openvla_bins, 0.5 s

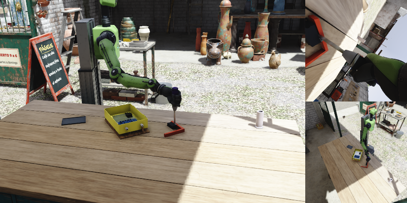R 138 11 1757, 17 48 -86, 98 4 21, 0, tips 36 65 102, 20 35 72, 6 34 71, -9 30 67. Base. Camera 1590, -3 -93 -37

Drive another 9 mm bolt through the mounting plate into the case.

129 130 124 126 129 127 0 128 128 128 128 128 128 128 127 128 128 128 128 128 128 128
